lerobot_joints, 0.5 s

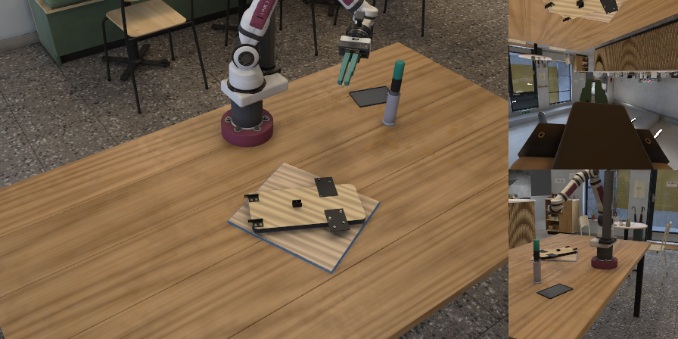R joints -58 16 117 -98 112 -74, 314 101 318, 56 -76 -33, 82 57 7, 6. Camera 1183 -754 1045, -63 42 -65, 55 83 0
{"j1.pos": -58.1, "j2.pos": 16.3, "j3.pos": 117.2, "j4.pos": -97.6, "j5.pos": 111.7, "j6.pos": -74.4, "grip.pos": 7}

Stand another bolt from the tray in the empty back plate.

{"j1.pos": -44.0, "j2.pos": 19.3, "j3.pos": 135.3, "j4.pos": -120.2, "j5.pos": 99.3, "j6.pos": -52.6, "grip.pos": 1}
